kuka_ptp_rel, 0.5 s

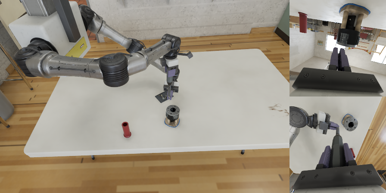R joints 92 6 -97 70 93 -83 35, 592 34 341, 2 1 -100, 48 -88 0, 32. L joints 45 18 -55 51 122 -63 83, 596 48 131, -2 -94 -34, 100 -2 0, 5. Torso joints 439. Base. Camera 669 -725 940, -20 67 -72, 97 23 -6

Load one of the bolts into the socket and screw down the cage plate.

R: PTP_REL {A1 -0.09, A2 0.04, A3 -0.06, A4 0.07, A5 -0.08, A6 0.10, A7 0.04}
R: GRIP(10.1)
L: GRIP(0.4)
